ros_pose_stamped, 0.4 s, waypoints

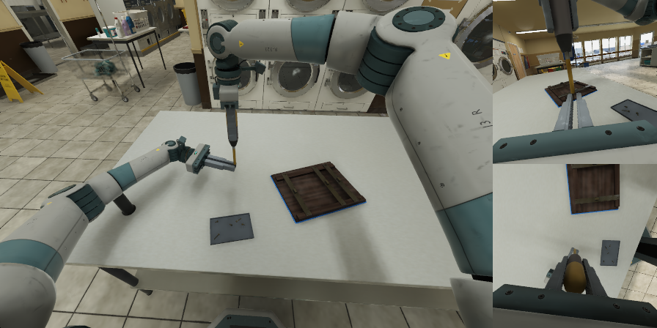R 637 78 269, 0 -1 -100, -99 -10 0, 35. L 637 87 110, -18 -98 -11, -98 18 0, 10. Base. Camera 139 6 613, 72 4 -70, 5 -100 0
right_pose: {position: {x: 0.6372, y: 0.0778, z: 0.2690}, orientation: {x: 0.742, y: -0.671, z: 0.004, w: 0.002}}
right_gripper: {position: 0.0348}
left_pose: {position: {x: 0.6372, y: 0.0869, z: 0.1104}, orientation: {x: 0.477, y: -0.572, z: 0.426, w: 0.514}}
left_gripper: {position: 0.0097}
base: {forward: 0.0000, left: 0.0000, turn_left: 0.000}

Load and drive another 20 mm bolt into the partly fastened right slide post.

right_pose: {position: {x: 0.6336, y: 0.0695, z: 0.2769}, orientation: {x: 0.753, y: -0.658, z: 0.004, w: 0.003}}
right_gripper: {position: 0.0252}
left_pose: {position: {x: 0.6325, y: 0.1024, z: 0.1108}, orientation: {x: 0.493, y: -0.575, z: 0.408, w: 0.510}}
left_gripper: {position: 0.0099}
base: {forward: 0.0000, left: 0.0002, turn_left: 0.000}
